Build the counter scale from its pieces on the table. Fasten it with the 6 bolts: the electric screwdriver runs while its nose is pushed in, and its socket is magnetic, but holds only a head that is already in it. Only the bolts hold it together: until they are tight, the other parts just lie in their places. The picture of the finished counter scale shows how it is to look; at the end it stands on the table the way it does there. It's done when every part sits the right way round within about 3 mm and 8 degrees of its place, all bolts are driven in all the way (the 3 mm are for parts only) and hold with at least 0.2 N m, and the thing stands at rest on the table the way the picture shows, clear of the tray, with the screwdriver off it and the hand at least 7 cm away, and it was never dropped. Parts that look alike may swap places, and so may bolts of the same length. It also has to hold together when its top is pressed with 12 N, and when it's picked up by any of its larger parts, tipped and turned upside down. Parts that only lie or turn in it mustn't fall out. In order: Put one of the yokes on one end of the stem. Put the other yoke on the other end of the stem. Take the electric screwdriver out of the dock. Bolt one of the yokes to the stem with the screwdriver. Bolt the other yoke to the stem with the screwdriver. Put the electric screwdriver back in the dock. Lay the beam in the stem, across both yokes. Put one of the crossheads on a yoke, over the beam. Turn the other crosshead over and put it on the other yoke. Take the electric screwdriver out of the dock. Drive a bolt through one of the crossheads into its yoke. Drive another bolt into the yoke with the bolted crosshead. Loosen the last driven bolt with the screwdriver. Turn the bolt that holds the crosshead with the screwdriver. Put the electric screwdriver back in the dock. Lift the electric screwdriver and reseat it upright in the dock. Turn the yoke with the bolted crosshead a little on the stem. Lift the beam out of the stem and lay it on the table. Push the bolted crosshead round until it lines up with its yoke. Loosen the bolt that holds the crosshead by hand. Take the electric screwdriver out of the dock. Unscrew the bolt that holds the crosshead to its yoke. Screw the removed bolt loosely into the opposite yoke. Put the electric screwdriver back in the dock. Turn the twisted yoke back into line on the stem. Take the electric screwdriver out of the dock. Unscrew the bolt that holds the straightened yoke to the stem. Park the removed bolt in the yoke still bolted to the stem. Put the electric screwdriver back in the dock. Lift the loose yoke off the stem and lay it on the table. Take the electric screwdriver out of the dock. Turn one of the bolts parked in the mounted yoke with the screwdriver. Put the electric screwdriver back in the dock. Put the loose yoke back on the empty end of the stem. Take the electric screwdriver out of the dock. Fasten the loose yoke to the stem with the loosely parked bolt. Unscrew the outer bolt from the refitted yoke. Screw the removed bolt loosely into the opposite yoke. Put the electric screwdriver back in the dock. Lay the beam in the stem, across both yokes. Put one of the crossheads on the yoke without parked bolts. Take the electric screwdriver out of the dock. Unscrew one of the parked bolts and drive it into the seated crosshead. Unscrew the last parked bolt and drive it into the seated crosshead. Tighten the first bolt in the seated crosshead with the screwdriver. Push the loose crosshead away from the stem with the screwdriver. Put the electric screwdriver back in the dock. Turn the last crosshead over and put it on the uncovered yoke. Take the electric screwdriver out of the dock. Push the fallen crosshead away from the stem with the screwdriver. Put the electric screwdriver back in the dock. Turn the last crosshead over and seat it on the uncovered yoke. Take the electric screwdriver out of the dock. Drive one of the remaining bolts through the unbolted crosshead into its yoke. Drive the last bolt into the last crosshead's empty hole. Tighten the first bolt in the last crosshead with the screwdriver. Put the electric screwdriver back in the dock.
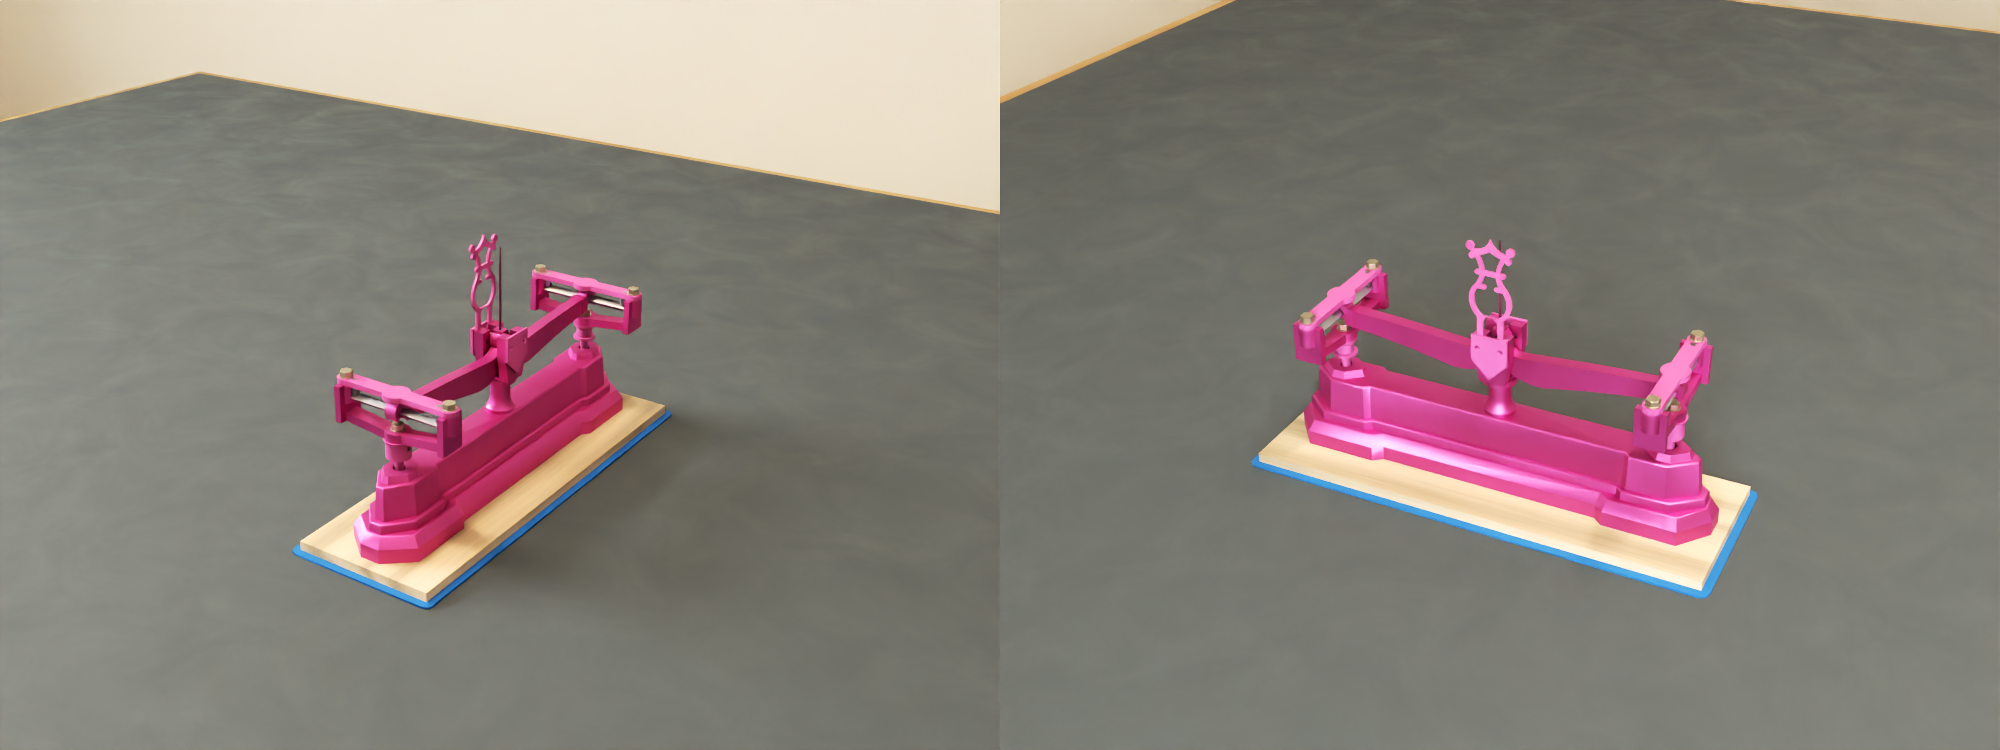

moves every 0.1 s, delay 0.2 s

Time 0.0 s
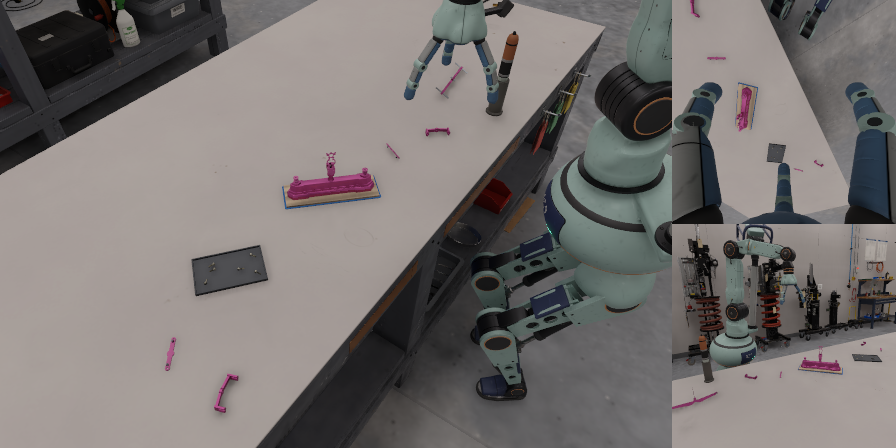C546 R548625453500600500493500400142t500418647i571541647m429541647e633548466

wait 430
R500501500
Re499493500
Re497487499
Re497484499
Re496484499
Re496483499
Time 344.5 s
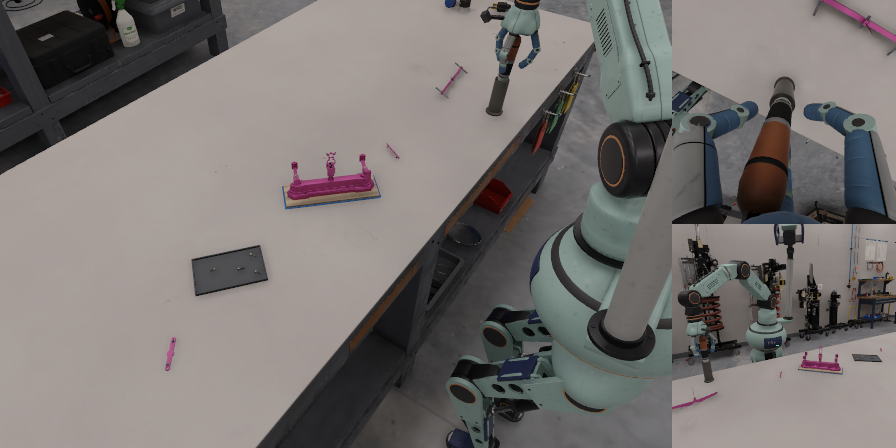C546 R611676562496600497559505580059t500460646i532518646m469518646e612579484

R500499500m499501500
R500497500
R500493500
R500487500
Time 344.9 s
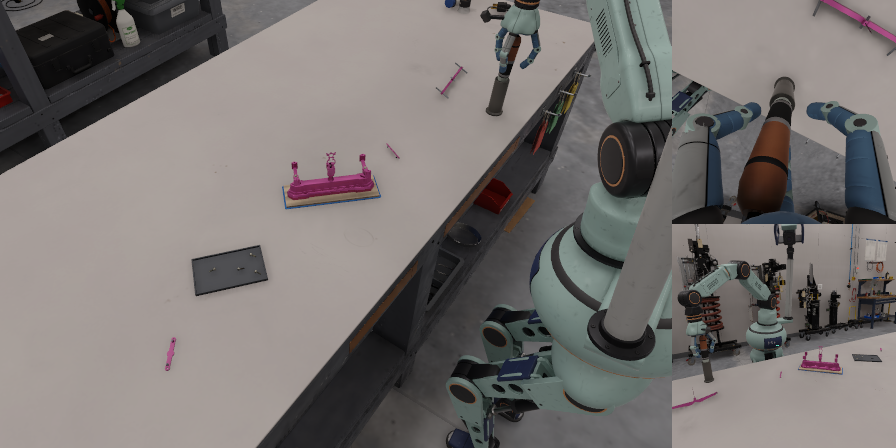C546 R611675562496600497559505581059t500462647i533519646m468519646e612579484

R500480500
R500472500
R500466500
R500461500
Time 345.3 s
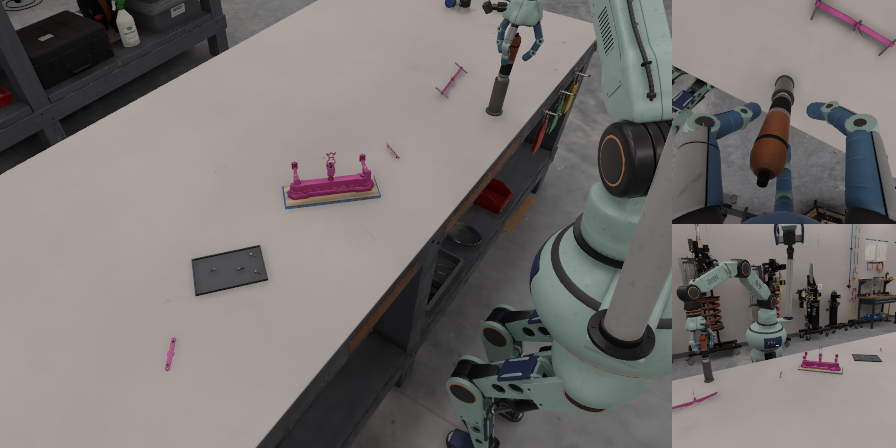C546 R611667562496600497559505581060t500462647i533519646m467519646e612576482

R500461500
R500465500
R500472500
R499482500
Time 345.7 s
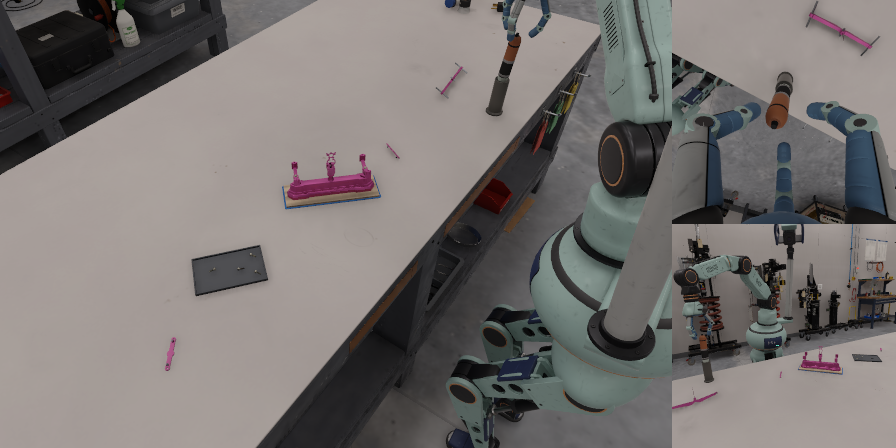C546 R611650562496600497559505581060t500462647i533519646m467519646e612571479

R499490500
hold
R500499500
hold
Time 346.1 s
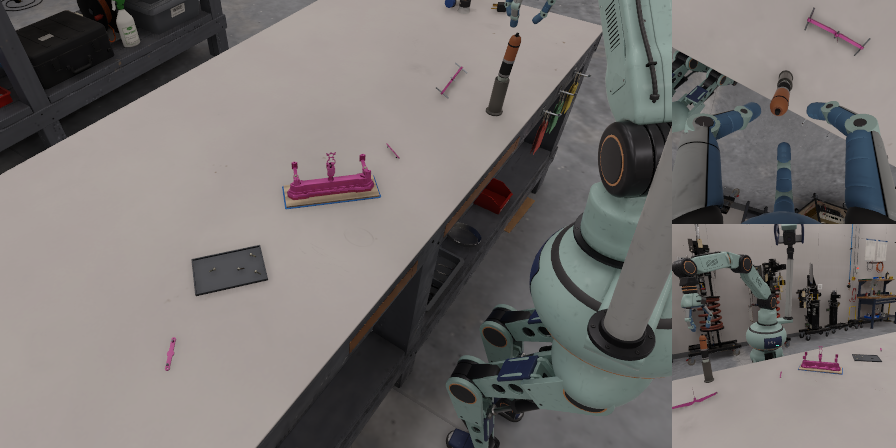C546 R611645562496600497559505581060t500462647i533519646m467519646e612570478

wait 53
R499500500500499500500t500493500i506504500m494504500
R496500501500496500500
R491501501500491500500t500493500i507504500m493504500
R485501502501484500500t500490500i510505500m490505500
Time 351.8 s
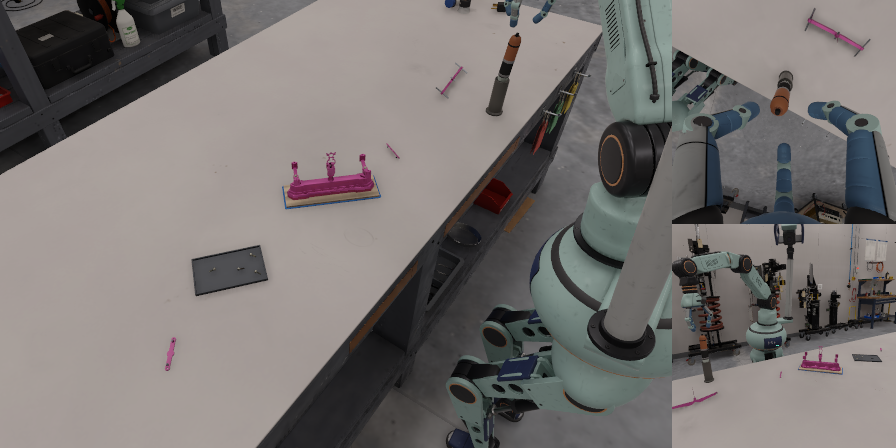C546 R610644562496600496557505582069t500457647i537521646m464521646e612571478

R480501503502478500500t500493500i507504500m493504500
R475502504501473500500t500490500i509505500m491505500
R472503504501470500500
R471505504502469500500
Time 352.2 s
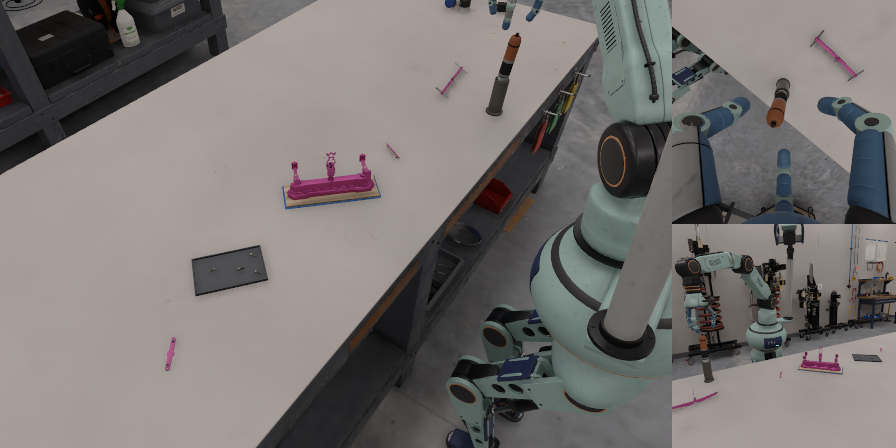C546 R602645563497600497528504596090t500447647i546526646m454526646e608572479

R471505504502468500500i502501500m498501500
R471506504501468500500
R470508503501468500500
R471510503501469500500
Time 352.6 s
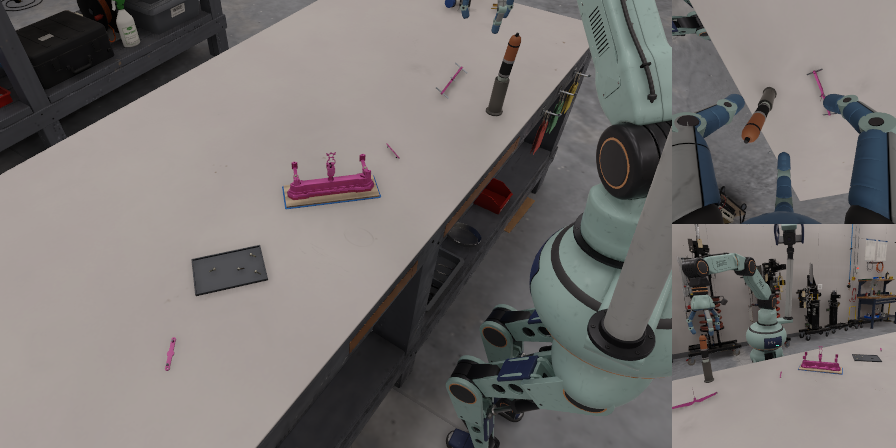C546 R589647565499600498479501598099t500442647i550529646m450529647e602576480

R471512504501469500500
R470514504501469500500
R471513504501470500500
R475513503501473500500
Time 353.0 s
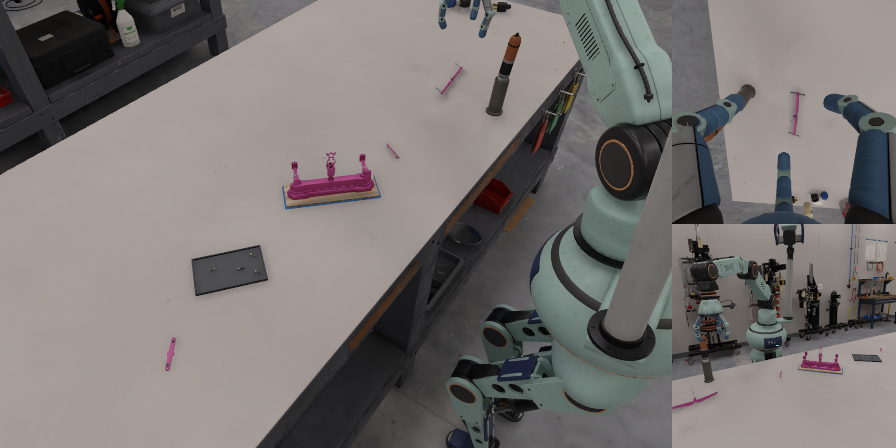C546 R576652567499600499436500577099t500442647i550529647m450529647e596582483

R480512503501478500500
R486508502501484500500
R491505501500491500500
R496502500500496500500
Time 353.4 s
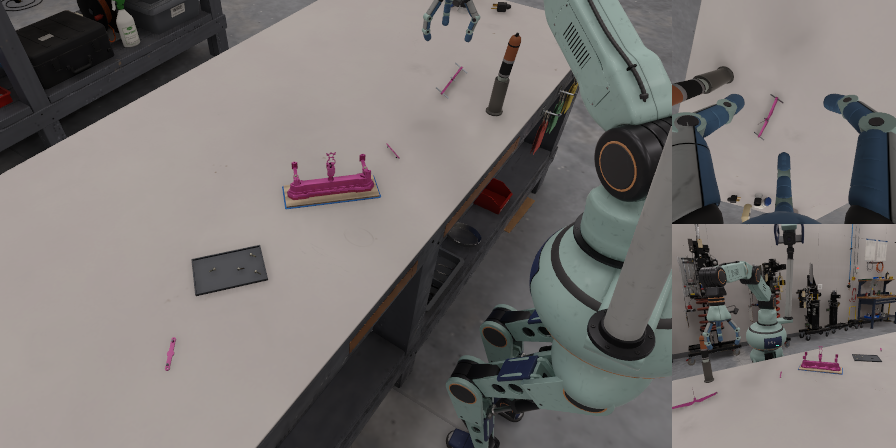C546 R566657568500600500414500551099t500442647i550529647m450529647e592588484

hold
hold
hold
hold
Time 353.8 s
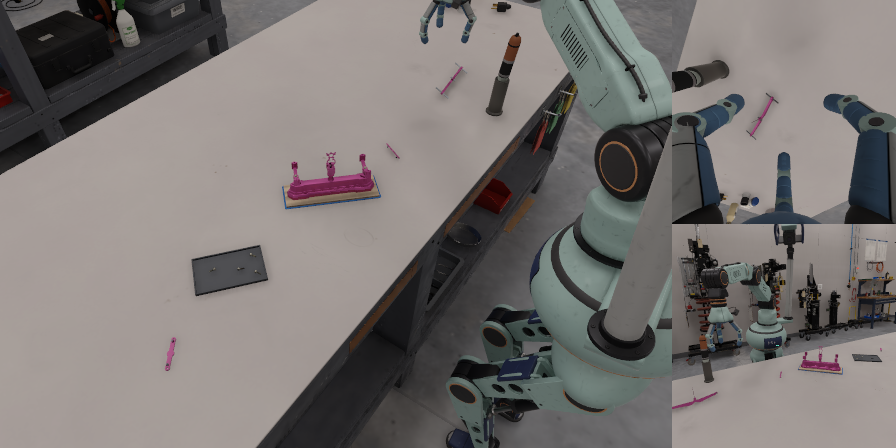C546 R565658568500600500412500548099t500442647i550529647m450529647e591588485

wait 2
B500499500
B500495500
B500488500
B500480500
B500474500
B500471499
